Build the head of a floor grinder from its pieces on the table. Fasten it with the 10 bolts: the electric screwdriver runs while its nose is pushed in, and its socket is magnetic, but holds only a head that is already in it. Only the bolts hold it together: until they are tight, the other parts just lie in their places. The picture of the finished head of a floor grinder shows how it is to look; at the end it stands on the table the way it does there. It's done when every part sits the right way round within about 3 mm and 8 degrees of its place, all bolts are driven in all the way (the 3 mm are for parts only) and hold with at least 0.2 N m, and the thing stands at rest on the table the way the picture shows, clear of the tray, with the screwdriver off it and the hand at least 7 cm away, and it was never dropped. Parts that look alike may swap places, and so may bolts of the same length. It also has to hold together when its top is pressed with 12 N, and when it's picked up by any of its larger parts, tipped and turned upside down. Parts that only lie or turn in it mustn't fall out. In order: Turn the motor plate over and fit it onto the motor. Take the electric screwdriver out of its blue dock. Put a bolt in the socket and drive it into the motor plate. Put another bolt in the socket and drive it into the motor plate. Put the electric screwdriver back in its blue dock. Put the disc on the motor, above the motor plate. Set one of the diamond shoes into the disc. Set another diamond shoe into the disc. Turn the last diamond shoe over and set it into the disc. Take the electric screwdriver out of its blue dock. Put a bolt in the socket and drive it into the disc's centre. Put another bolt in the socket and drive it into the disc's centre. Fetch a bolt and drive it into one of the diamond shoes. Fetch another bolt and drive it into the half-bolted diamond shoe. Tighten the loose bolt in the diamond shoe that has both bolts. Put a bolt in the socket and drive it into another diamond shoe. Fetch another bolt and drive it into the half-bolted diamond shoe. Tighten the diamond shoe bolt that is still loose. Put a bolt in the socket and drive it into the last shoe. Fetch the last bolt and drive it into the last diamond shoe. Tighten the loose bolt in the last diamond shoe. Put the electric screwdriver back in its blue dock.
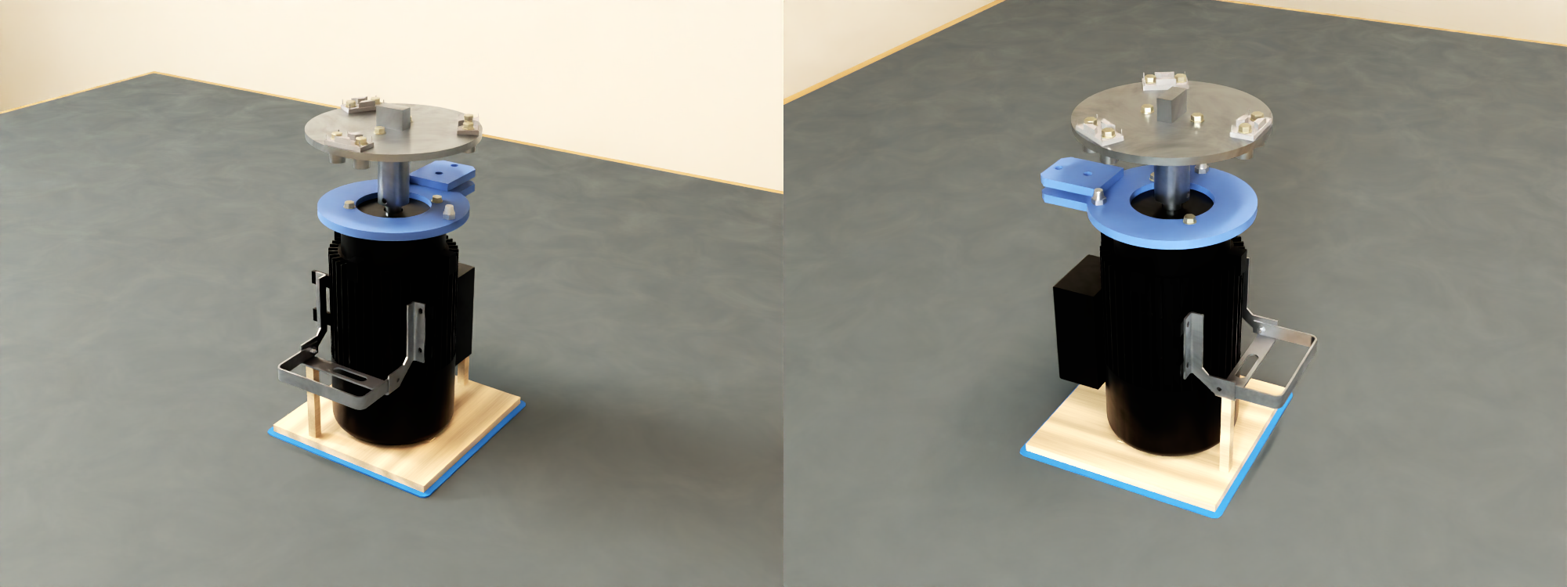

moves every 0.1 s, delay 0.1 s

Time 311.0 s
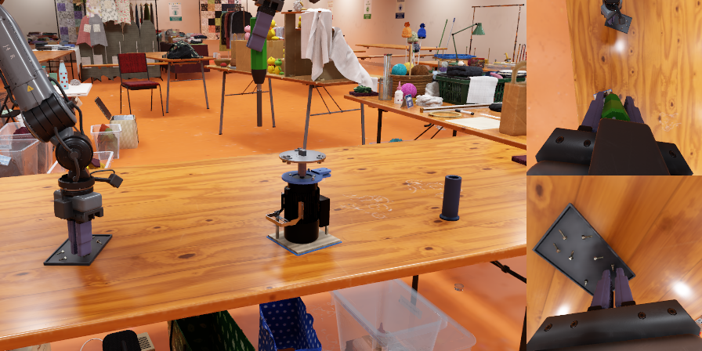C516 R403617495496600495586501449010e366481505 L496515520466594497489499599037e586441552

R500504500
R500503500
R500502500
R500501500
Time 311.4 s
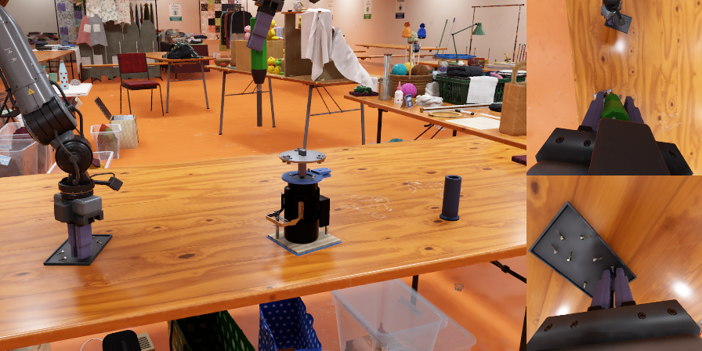C516 R403618495496600495586501449010e367482505 L496515520466594497489499599037e586441552

hold
R500501500500500500497
hold
R501500500500500500504
hold
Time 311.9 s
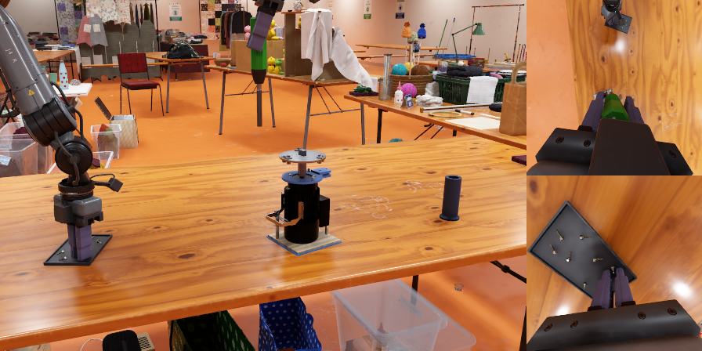C516 R403619495496600495586501449006e367482505 L496515520466594497489499599037e586441552

hold
hold
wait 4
R500500501
hold
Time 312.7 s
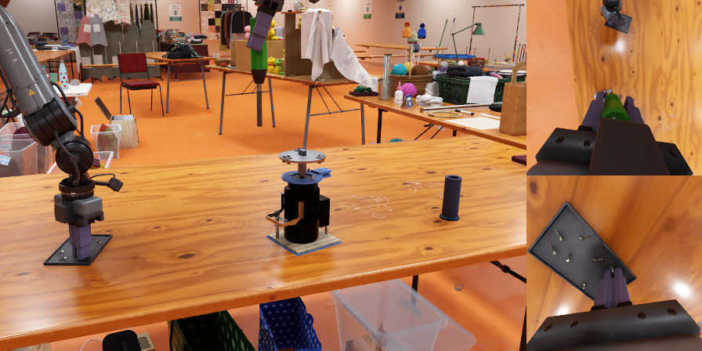C516 R403619495496600495586501449004e368482505 L496515520466594497489499599037e586441552

R501500502
hold
R501501501
R501501501
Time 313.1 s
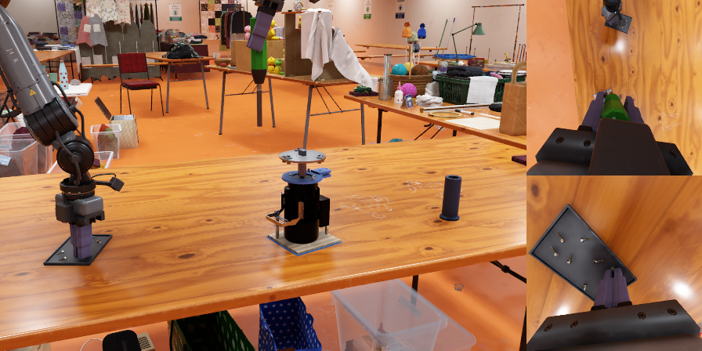C516 R404619496496600495586501449004e367483505 L496515520466594497489499599037e586441552

R501501501501500499500
hold
R500501500
R500501500500500500495
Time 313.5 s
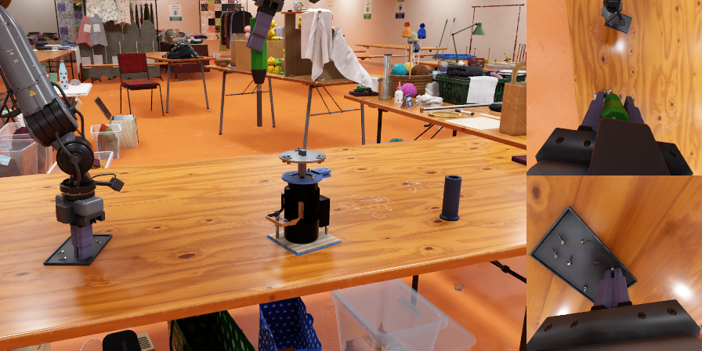C516 R404619496497600496586501449004e368483506 L496515520466594497489499599037e586441552

hold
hold
hold
hold
hold
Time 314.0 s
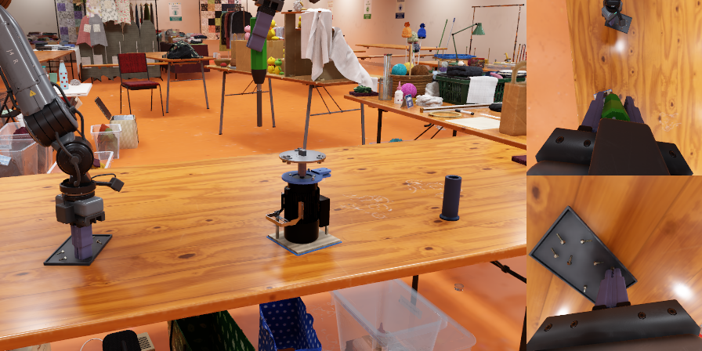C516 R404619496497600496586500449001e368483506 L496515520466594497489499599037e586441552

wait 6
R501497500 L500499500
R502492500 L499499501
R509486502501500498500 L499499501499500501500
R519482504503501496500
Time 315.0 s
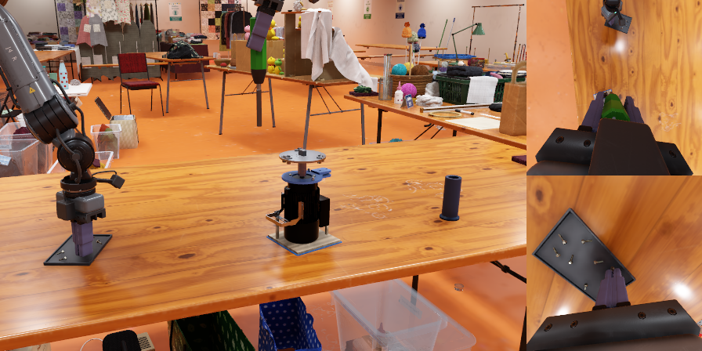C516 R405617496497600496586500449001e367482505 L495515520466594497489499599037e586441552

R527482507506502493500 L500499500500500500500
R532483508509503490500e499496493
R534484509511503488500
R535483509512504487500
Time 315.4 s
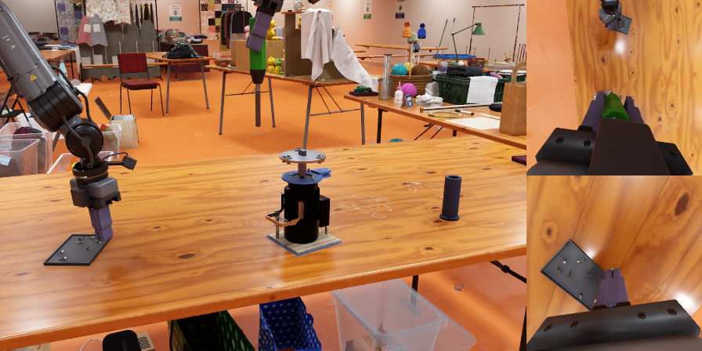C516 R418609500510599506584495446001e365479503 L495515520465594497489499599037e586441553

R534483510512504487500
R533483509512503487500
R533483508512503488500
R532483508512503488500
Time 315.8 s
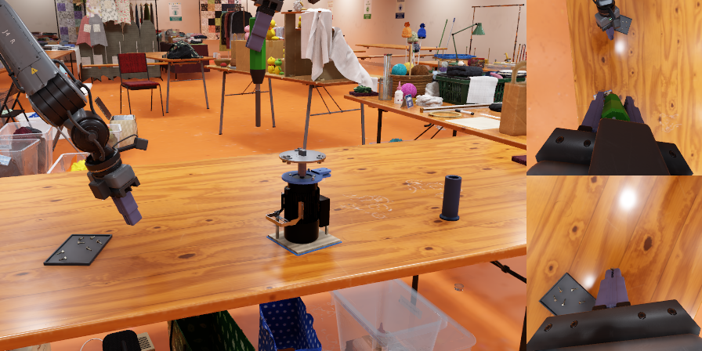C516 R433601504530593523579489440001e365479502 L495515520466594497489499599037e586441553

R532483509513503488500e508504495
R533483508513504488500
R534482507512503488500
R533482509513503488500
